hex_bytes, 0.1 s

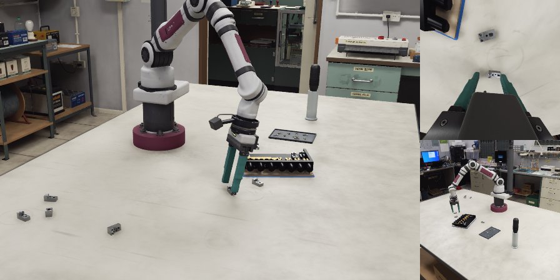R 59 508 1126, -20 98 -8, 35 0 -94, 50. Camera 532, 0 33 94, 100 -1 0

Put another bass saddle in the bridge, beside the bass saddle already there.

800800800800800800E0D
